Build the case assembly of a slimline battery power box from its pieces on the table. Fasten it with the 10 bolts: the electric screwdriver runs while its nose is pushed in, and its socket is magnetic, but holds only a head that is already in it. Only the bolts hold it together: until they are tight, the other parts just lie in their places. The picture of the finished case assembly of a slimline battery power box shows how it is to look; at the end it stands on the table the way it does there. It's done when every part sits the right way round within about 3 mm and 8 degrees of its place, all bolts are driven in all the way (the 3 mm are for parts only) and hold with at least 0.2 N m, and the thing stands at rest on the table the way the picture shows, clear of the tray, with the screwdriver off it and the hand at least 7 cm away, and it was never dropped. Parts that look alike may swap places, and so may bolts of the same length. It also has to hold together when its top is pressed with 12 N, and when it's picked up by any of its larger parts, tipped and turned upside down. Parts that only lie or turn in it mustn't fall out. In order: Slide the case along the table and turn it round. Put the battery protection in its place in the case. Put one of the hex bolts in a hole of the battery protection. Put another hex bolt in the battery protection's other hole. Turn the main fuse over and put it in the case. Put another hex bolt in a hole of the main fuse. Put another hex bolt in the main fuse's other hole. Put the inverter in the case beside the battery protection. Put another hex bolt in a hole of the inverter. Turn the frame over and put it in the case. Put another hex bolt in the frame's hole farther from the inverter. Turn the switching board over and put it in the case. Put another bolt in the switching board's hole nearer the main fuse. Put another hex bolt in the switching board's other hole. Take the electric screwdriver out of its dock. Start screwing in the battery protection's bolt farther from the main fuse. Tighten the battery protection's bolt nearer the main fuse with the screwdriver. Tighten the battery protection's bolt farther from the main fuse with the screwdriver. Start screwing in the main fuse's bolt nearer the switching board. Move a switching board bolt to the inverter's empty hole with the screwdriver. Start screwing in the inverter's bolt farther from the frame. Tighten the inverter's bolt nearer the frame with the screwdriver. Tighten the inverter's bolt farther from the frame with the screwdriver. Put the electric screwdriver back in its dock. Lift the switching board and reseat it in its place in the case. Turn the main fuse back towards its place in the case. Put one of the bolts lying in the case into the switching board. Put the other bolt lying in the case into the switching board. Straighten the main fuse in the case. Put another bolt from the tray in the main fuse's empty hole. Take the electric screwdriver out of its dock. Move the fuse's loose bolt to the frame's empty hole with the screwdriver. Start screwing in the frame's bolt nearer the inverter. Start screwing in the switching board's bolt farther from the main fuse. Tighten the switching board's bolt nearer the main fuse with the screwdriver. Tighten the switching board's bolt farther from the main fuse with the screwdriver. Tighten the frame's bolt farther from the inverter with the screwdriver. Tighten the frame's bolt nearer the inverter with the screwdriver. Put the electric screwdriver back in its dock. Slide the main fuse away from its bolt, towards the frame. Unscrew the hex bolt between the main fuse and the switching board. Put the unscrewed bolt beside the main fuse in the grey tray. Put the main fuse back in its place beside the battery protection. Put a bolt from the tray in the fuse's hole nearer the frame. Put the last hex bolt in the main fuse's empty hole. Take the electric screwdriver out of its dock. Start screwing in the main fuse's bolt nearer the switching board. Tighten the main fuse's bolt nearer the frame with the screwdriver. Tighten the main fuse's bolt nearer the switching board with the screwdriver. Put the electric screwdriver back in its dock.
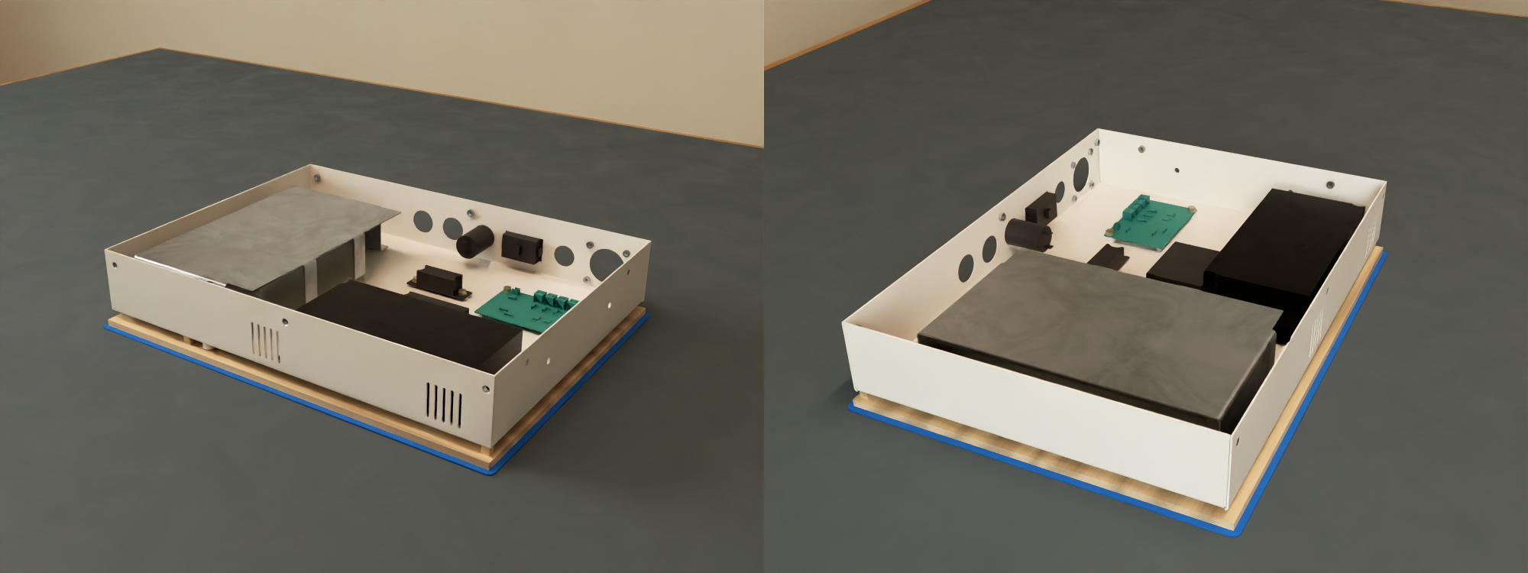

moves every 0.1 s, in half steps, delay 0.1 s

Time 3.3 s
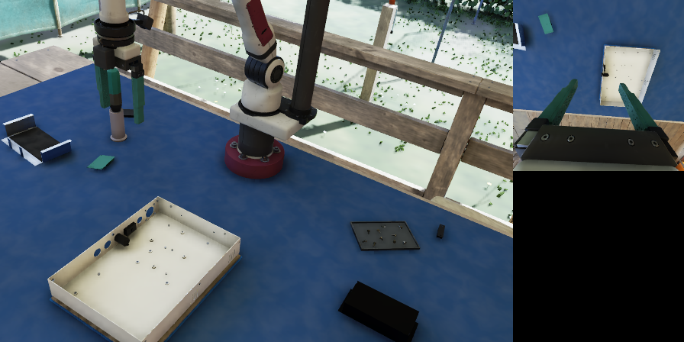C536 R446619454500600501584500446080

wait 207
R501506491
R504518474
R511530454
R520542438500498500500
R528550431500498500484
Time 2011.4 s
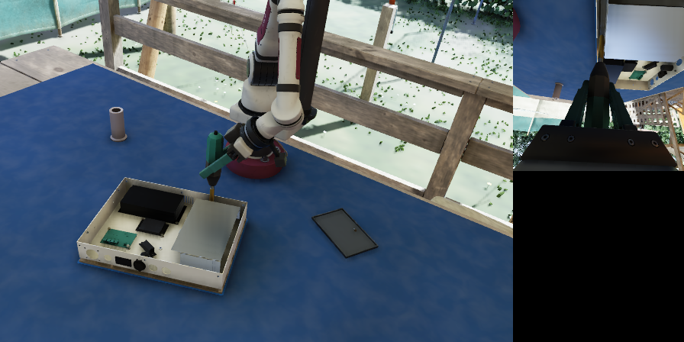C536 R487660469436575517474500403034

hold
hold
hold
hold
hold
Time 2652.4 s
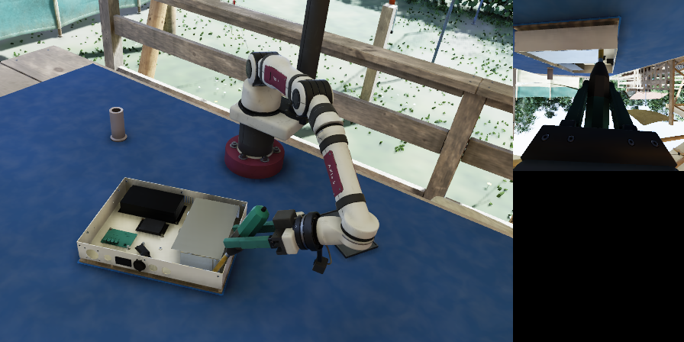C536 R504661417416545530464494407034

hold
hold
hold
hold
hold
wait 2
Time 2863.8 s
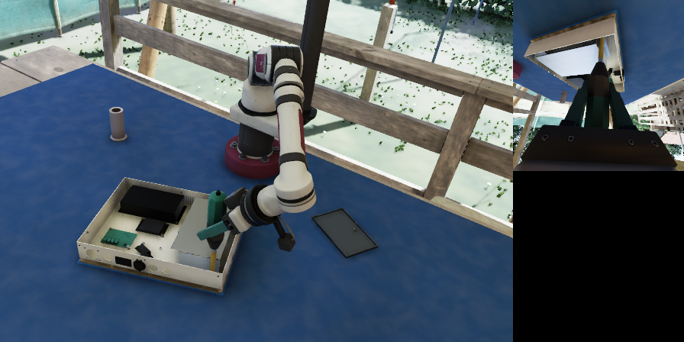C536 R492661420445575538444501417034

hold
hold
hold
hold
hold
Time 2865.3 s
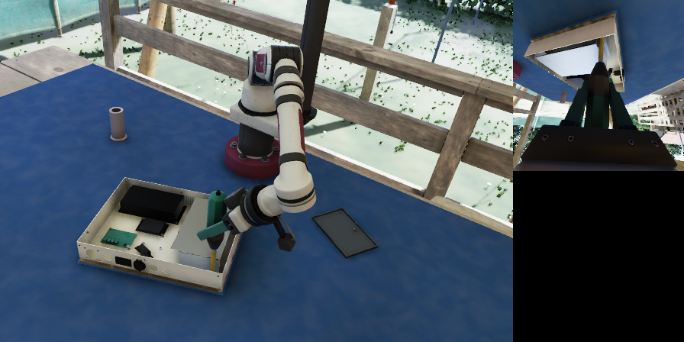C536 R492661420445575538444501417034

hold
hold
hold
hold
hold
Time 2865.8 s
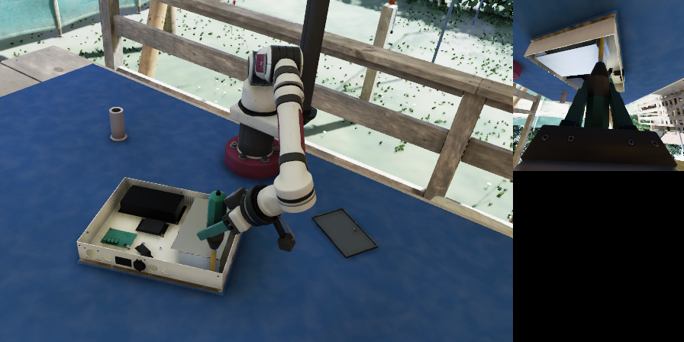C536 R492661420445575538444501417034

R499504502
R499508502
R499510502
hold
R500506503
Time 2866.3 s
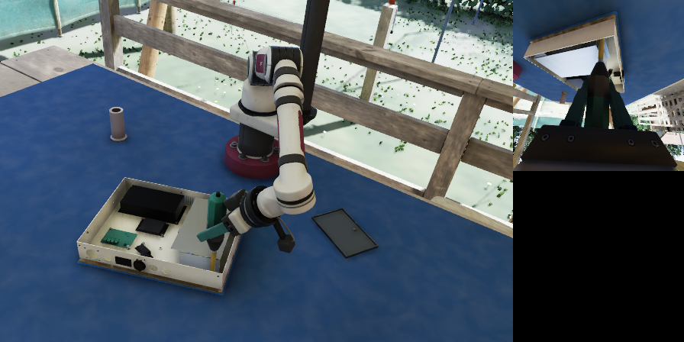C536 R492662420445575538444501417034

R499506502
hold
R498504503
hold
hold
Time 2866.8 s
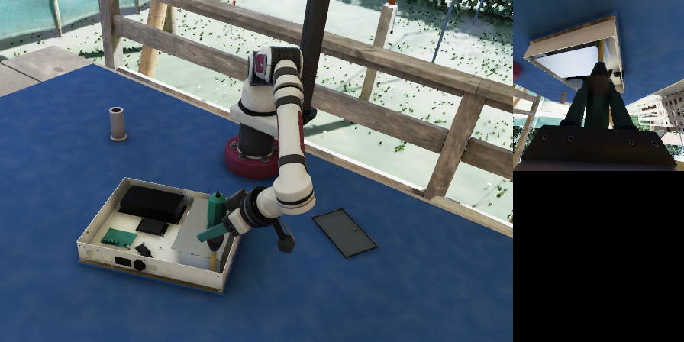C536 R492662420445575538444501417034

R499498502
R499494502
hold
hold
hold
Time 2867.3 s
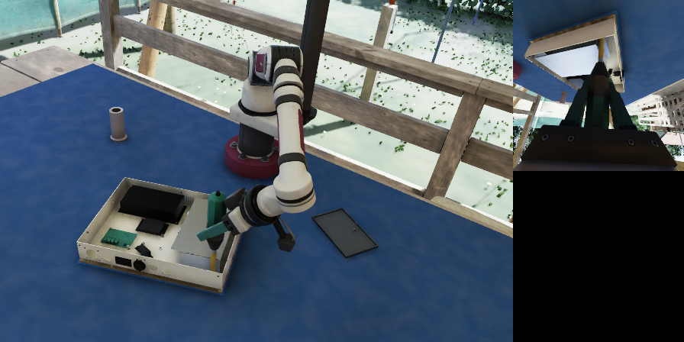C536 R492661420446575538444501417034

R499498502
hold
hold
hold
hold
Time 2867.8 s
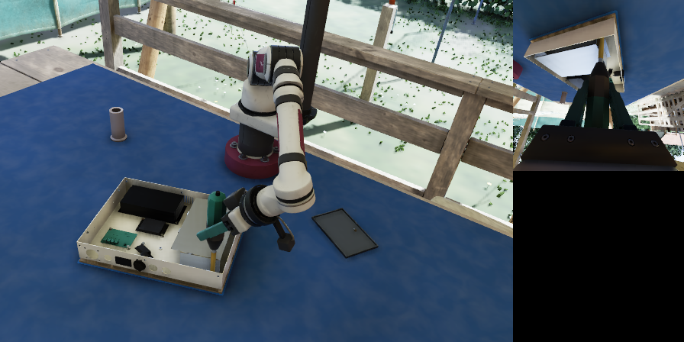C536 R492661420446575538444502417034

R500498503
R500494503
hold
hold
hold
hold
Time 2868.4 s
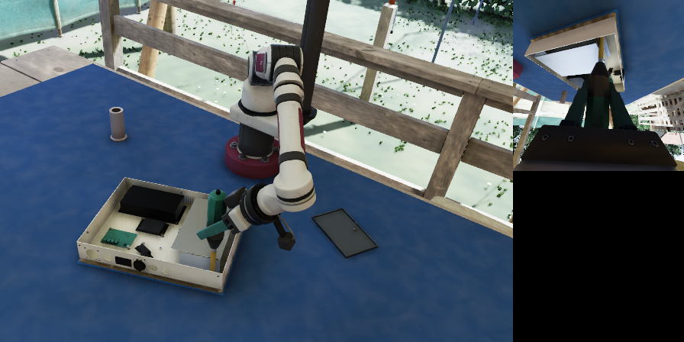C536 R492661421445575538444501417034

hold
hold
hold
hold
R500500500
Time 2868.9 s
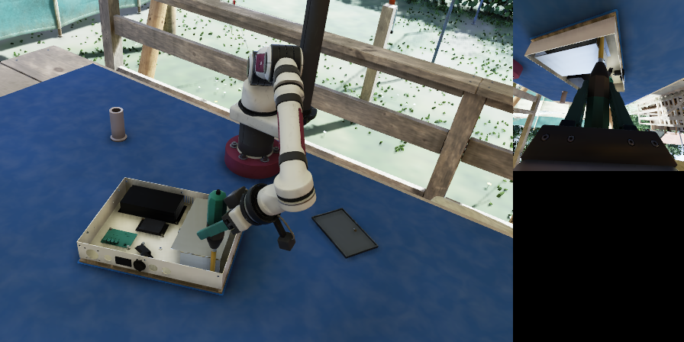C536 R492661421445575538444501417034

R500502500
hold
R499502502
R499500502
hold
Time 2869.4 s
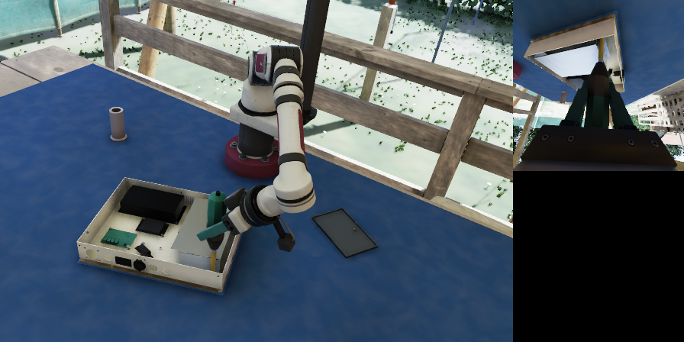C536 R492661420446575538444501417034

R500502503
R500504503
R500498500500500500500
hold
R500498500502500501500
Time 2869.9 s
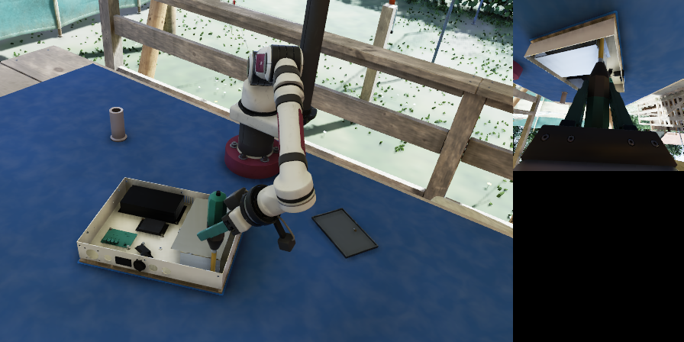C536 R492661420446575538444501417034

hold
hold
hold
hold
hold
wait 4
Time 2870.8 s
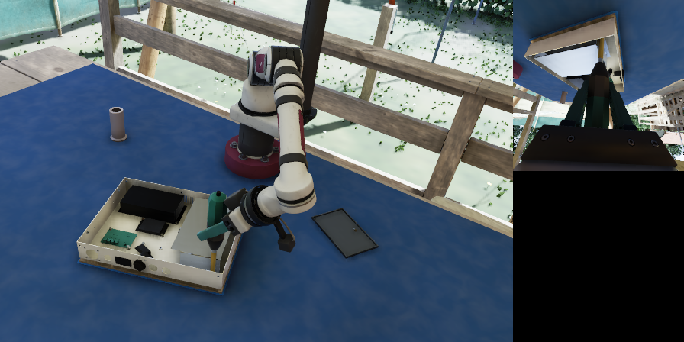C536 R493661420445575538444501417034

hold
hold
hold
hold
hold
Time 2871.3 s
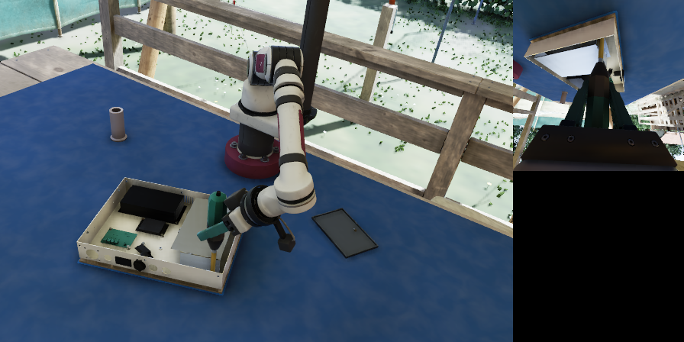C536 R493661420445575538444501417034

hold
hold
hold
hold
hold
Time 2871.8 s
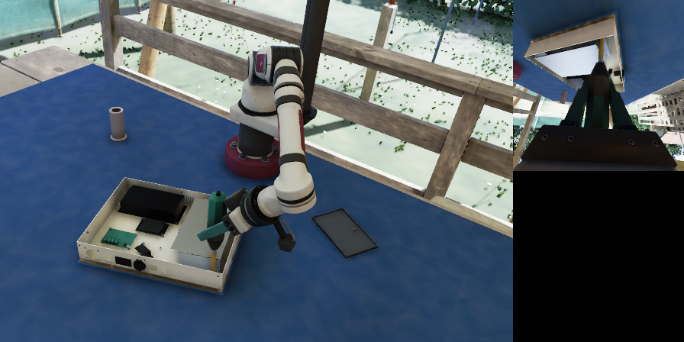C536 R493661420445575538444501417034

hold
hold
hold
hold
hold
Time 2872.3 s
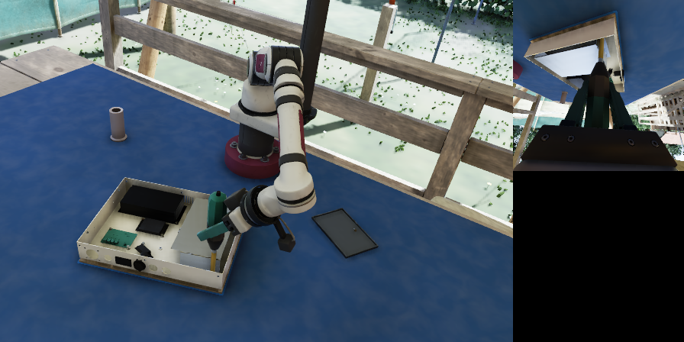C536 R493661420445575538444501417034

hold
hold
hold
hold
hold
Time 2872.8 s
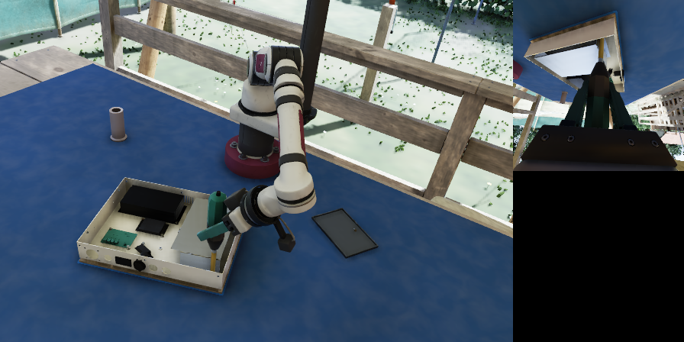C536 R493661420445575538444501417034

hold
hold
hold
hold
hold
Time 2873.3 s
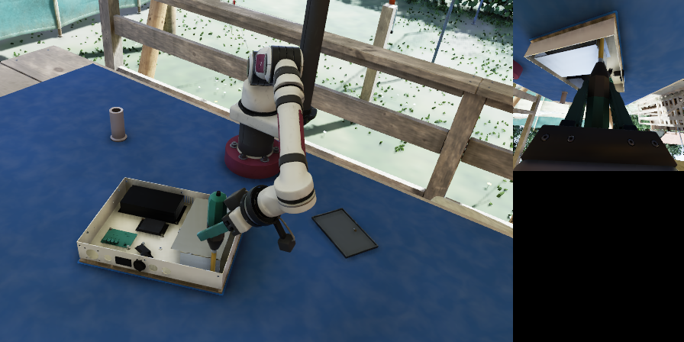C536 R493661420445575538444501417034

hold
hold
hold
hold
hold
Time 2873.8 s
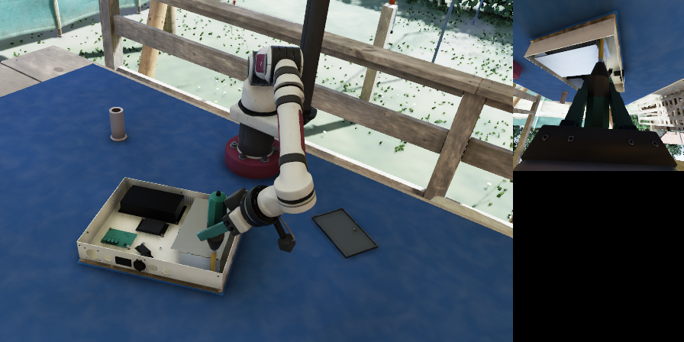C536 R493661420445575538444501417034

hold
hold
hold
hold
hold
hold
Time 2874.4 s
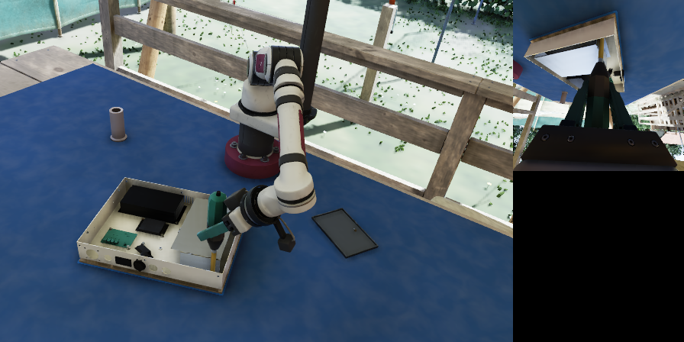C536 R493661420445575538444501417034

R500502503
R500506503
R500508503
R499510502
hold
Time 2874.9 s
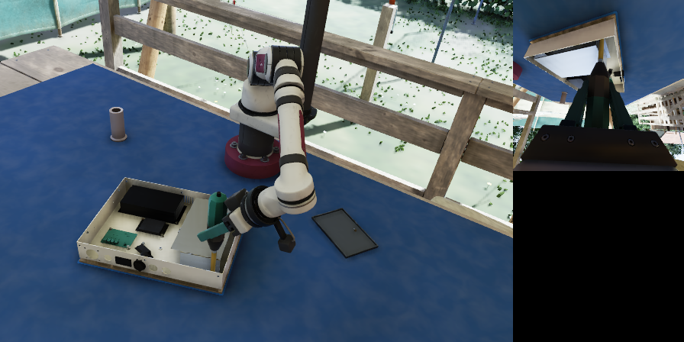C536 R493662420445575537444501417034

R499508502
hold
hold
hold
R499508502
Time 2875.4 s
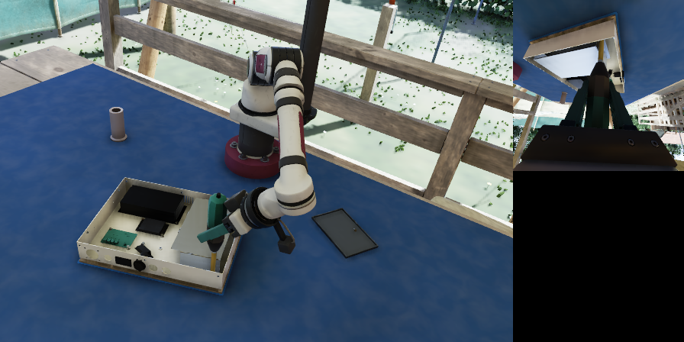C536 R493662420445575538444501417034

hold
hold
R499508502
hold
hold
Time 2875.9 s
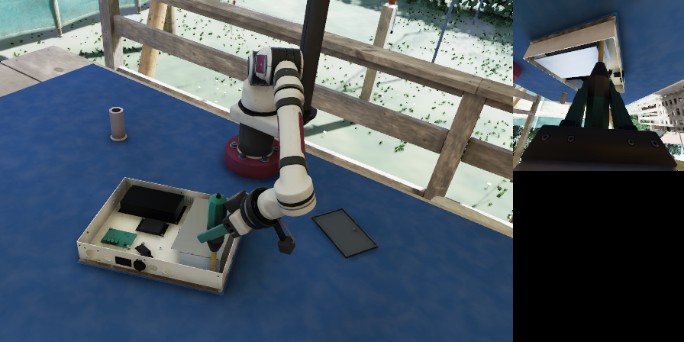C536 R493663420445575538444501417034

R499508502
hold
hold
R500508503
hold
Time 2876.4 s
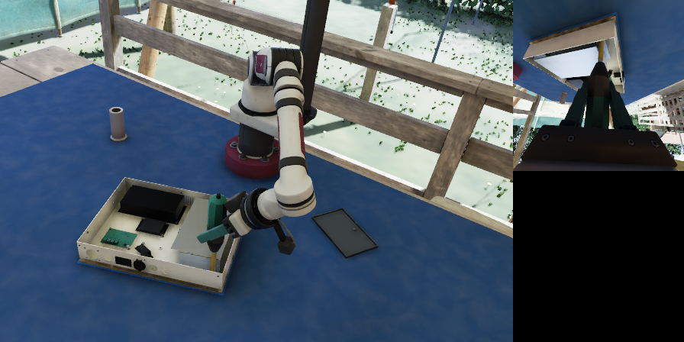C536 R493663420445575538444501417034

R499508502
hold
hold
hold
hold
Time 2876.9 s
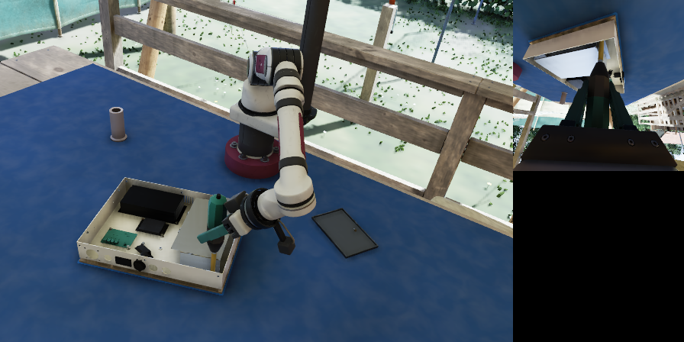C536 R493663420445575538444501417034

hold
hold
hold
hold
hold
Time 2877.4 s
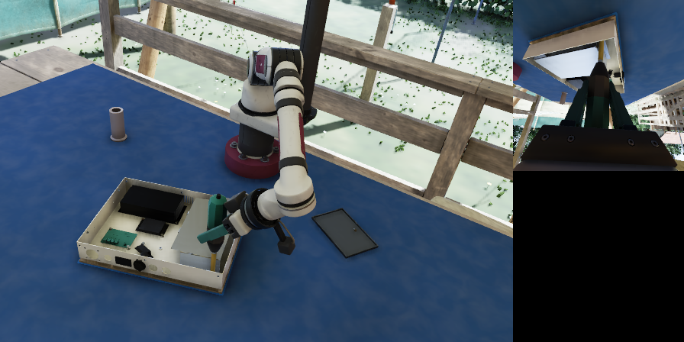C536 R493663420445574538444501417034

hold
hold
hold
hold
hold
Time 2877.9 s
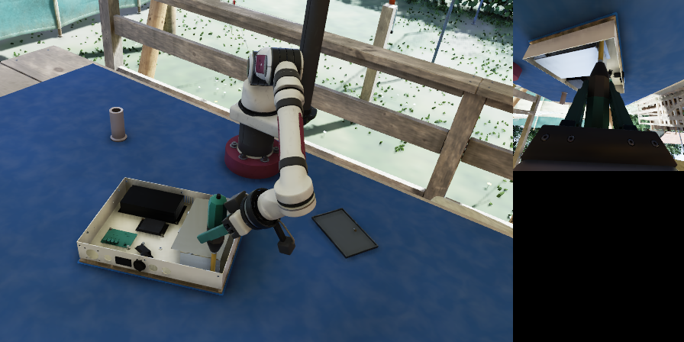C536 R493663420445574538444501417034

hold
hold
hold
hold
hold
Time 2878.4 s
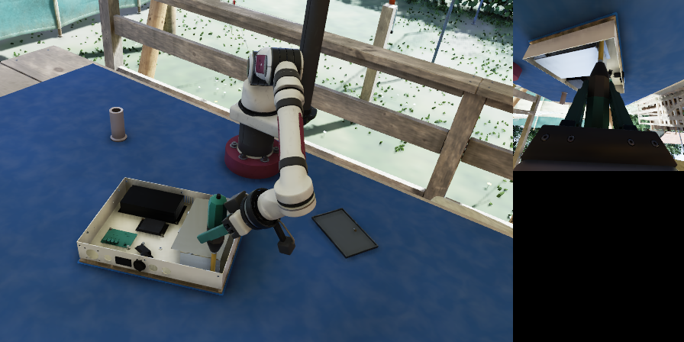C536 R493663420445574538444501417034

hold
hold
hold
hold
hold
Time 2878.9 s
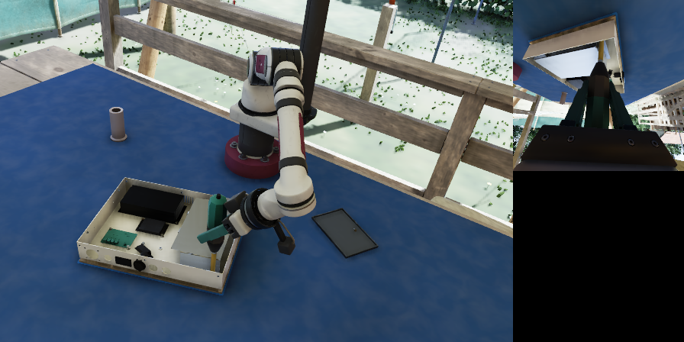C536 R493663420445574538444501417034

hold
hold
hold
hold
hold
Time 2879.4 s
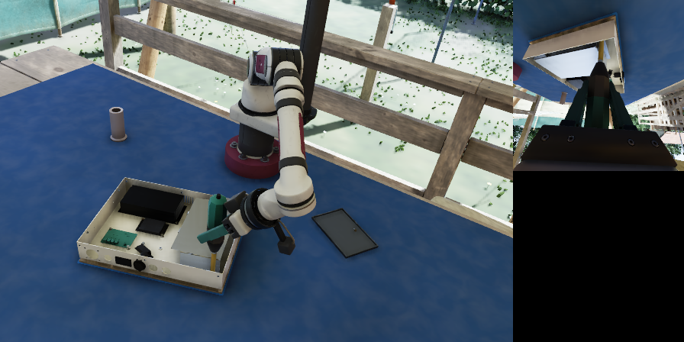C536 R493663420445574538444501417034

hold
hold
hold
hold
hold
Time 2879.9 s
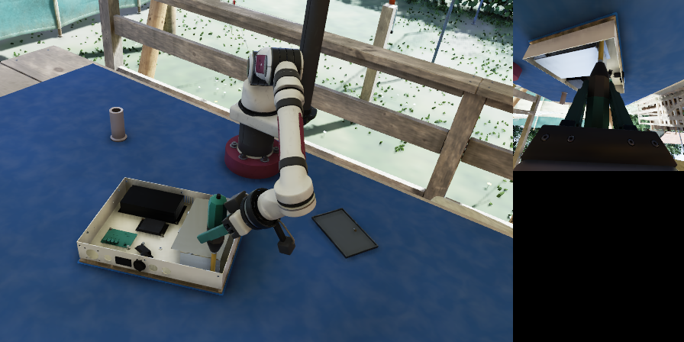C536 R493663420445574538444501417034

hold
hold
hold
hold
hold
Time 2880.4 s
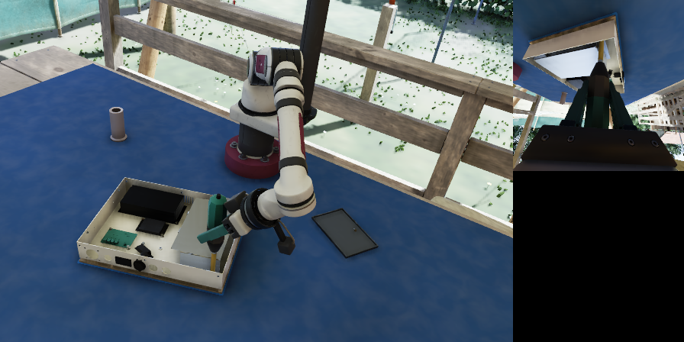C536 R493663420445574538444501417034

hold
hold
hold
hold
hold
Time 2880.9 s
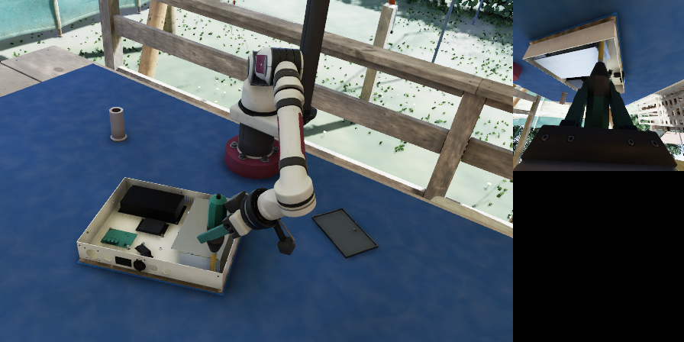C536 R493663420445574538444501417034

hold
hold
hold
hold
hold
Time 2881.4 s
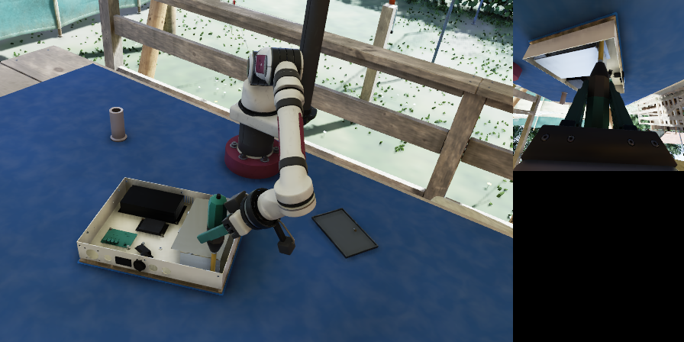C536 R493663420445574538444501417034

hold
hold
hold
hold
hold
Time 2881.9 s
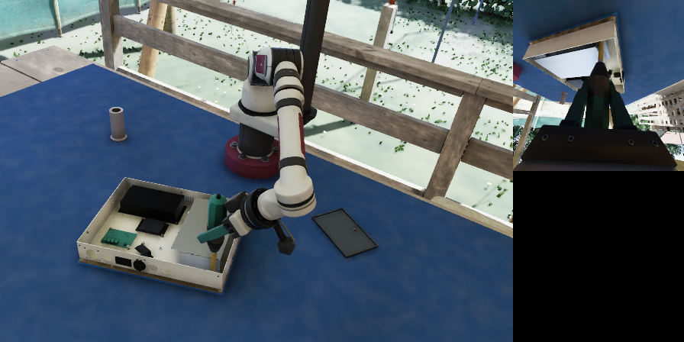C536 R493663420445574538444501417034

hold
R499502502
R499486502
R498466503
R499448502
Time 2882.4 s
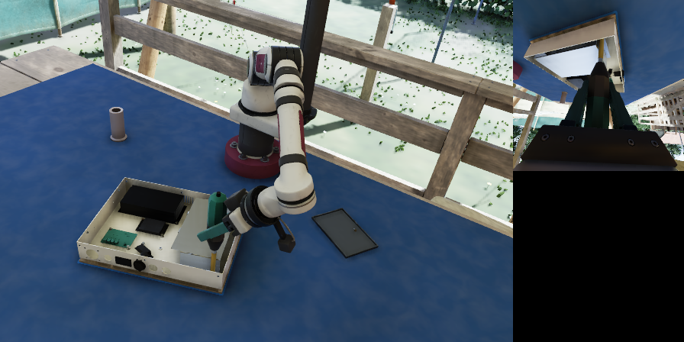C536 R492661420445575538444501417034

R500442503
R499450504502498501500
R497462510503496502500
R494470515502494504500
R490474520502492504500
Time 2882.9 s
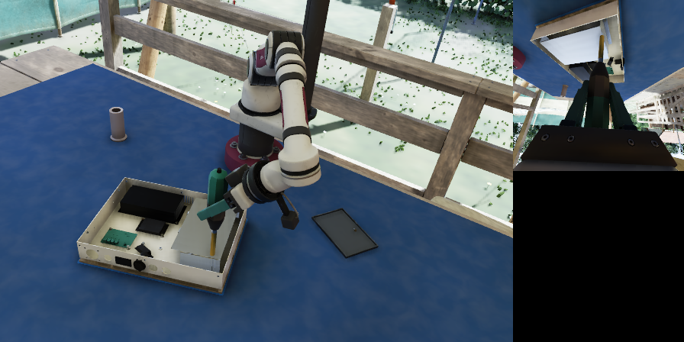C536 R492648422444574537446501416034

R489478529502492504500
R490480535502490504500
R491482540502490504500
R491482543500490503500
R493486547500490503500
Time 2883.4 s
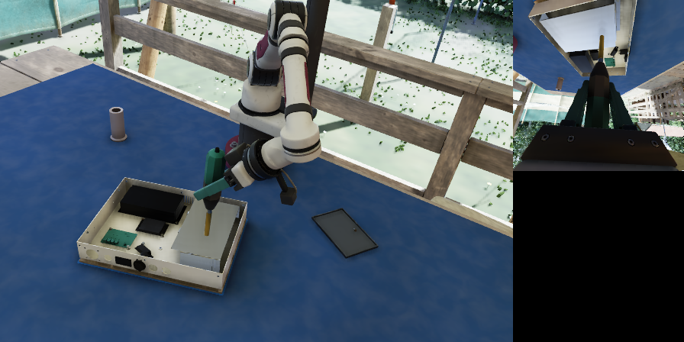C536 R489643431438571532454501411034

R496490549502490501500
R495494551500490500500
R494496552498492499500
R496500556500492497500
R499502559501492498500
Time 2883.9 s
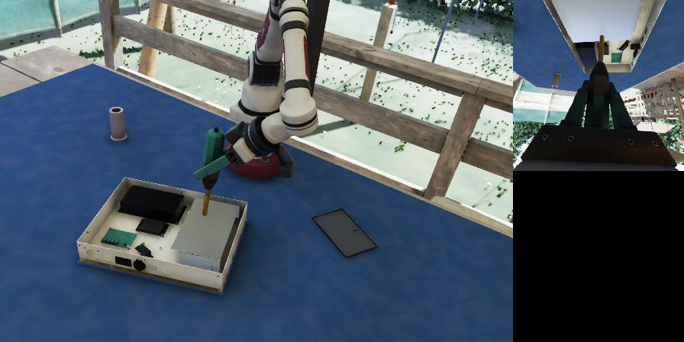C536 R487642444435571525463499407034

R500504562500492497500
R500506564500492497500
R499510566501492496500
R499512563501494496500
R502512556501496496500
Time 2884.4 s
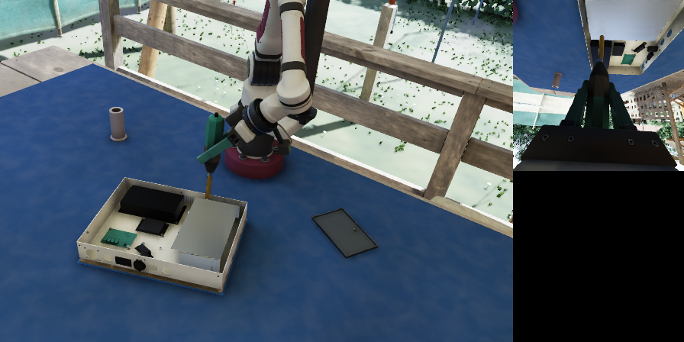C536 R486644461435573518472499404034

R503514544501498496500
R500518527
R501518513500500497500
R502510504
hold
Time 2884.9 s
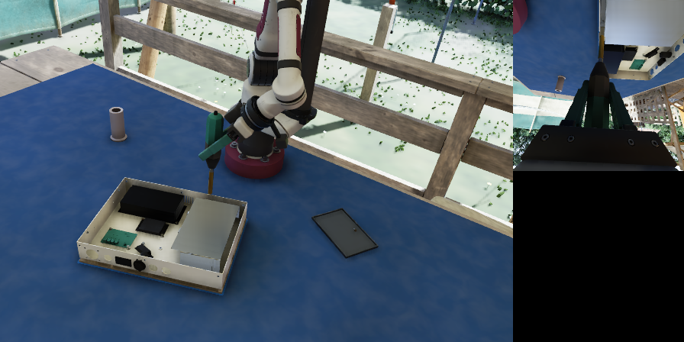C536 R487649470436575517474500404034

R500498500
hold
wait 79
R501502498
R501506498
R501506498
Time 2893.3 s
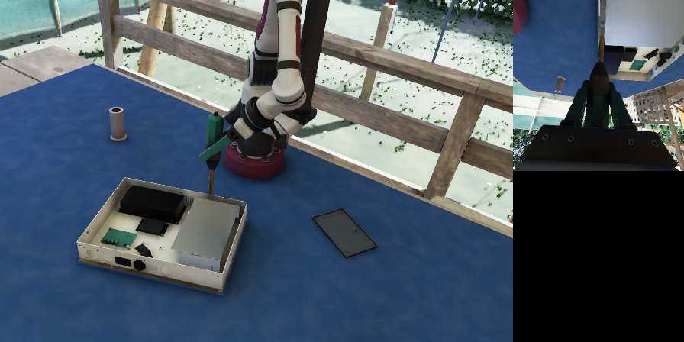C536 R487649470437575517474500404034

R501506498
R501506498
R500506500
R500504503
R502500504
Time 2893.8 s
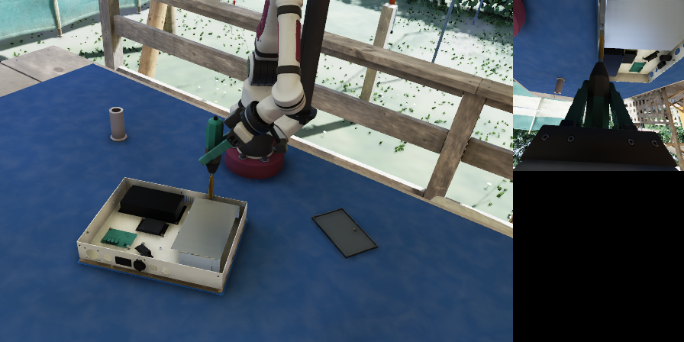C536 R487652469437575517474500404034

hold
R502498501
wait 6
R500500500
R500502500
R500498500
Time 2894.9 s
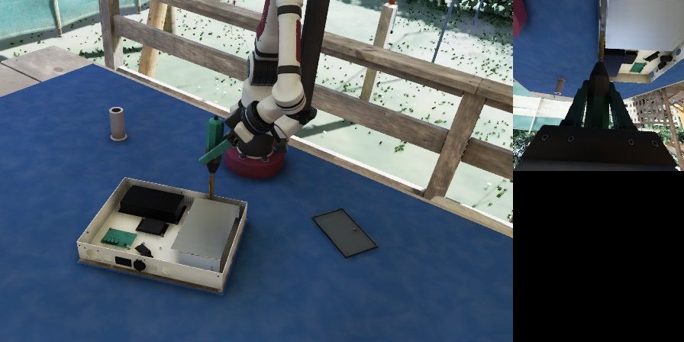C536 R487652470437575517474500404034

hold
hold
hold
hold
hold
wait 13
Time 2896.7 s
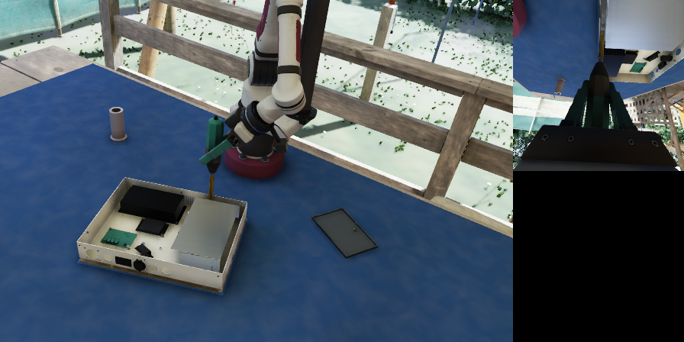C536 R487652470437575517474500404034

hold
hold
hold
hold
hold
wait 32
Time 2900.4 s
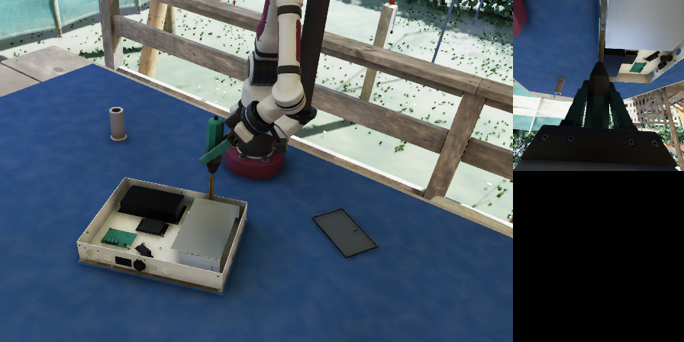C536 R487652470437575517474500404034

hold
hold
hold
hold
hold
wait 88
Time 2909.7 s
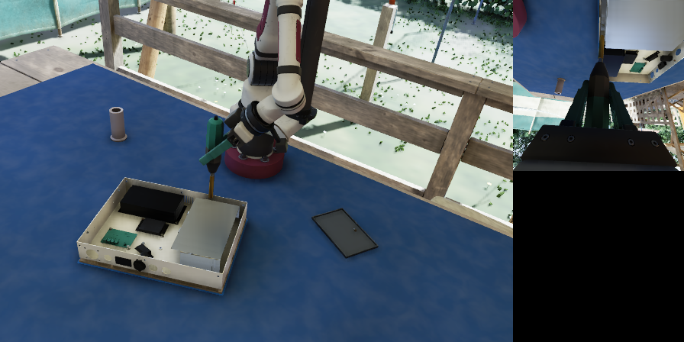C536 R487652470437575517474500404034

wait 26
R501500498
R503502500
hold
R500504500
hold
R500502500
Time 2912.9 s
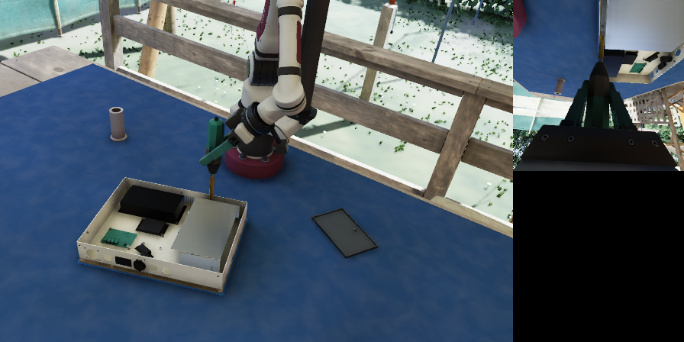C536 R487653470437575517474500404034

hold
R500502500
hold
hold
R500498500
